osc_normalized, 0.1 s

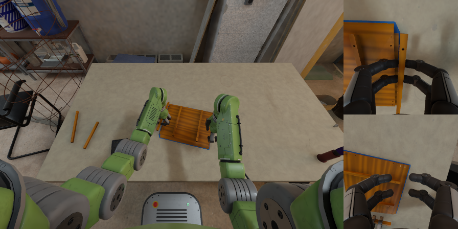R 442 -211 881, -1 1 -100, -100 1 1, 32, tips 18 -24 130, 18 24 131, -18 24 130, -18 -24 131. L 571 66 790, 0 0 -100, 25 97 0, 6, tips 18 12 129, 18 -10 129, -18 -11 129, -18 11 129. Base. Head 0 56. Camera 105 -1 1571, 56 0 -83, 0 -100 0

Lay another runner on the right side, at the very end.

[0.000, 0.000, 0.000, 0.000, 0.000, 0.000, 0.49, 0.000, 0.000, 0.000, 0.000, 0.000, 0.000, 0.000, 0.000, 0.000, 0.000, 0.000, 0.000, 0.000, -0.009, -0.005, 0.000, 0.000, 0.000, 1.00, 0.000, 0.000, 0.000, 0.000, 0.000, 0.000, 0.000, 0.000, 0.000, 0.000, 0.000, 0.000, 0.000, 0.000, 0.000, 0.000, 0.000]
